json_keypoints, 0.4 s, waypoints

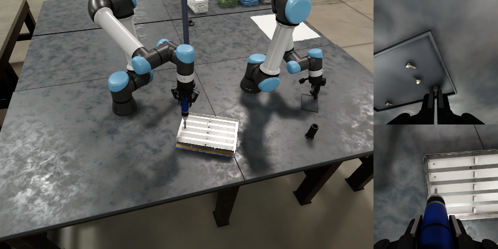R 349 -108 234, 0 -1 -100, 50 87 -1, 38. L 275 756 30, 31 23 -92, -60 80 0, 3. Camera 1227 -321 1076, -65 16 -74, 24 97 0
{"right": {"points": [348.4, -106.9, 353.5, 334.5, -133.1, 233.7, 363.4, -83.1, 233.3]}, "left": {"points": [238.8, 729.2, 141.3, 268.5, 765.6, 30.3, 282.4, 746.9, 30.3]}}

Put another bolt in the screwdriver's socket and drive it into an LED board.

{"right": {"points": [348.6, -107.4, 349.3, 344.1, -117.0, 229.4, 354.2, -99.5, 229.3]}, "left": {"points": [239.3, 729.7, 140.5, 268.5, 765.9, 29.2, 283.4, 746.0, 29.4]}}
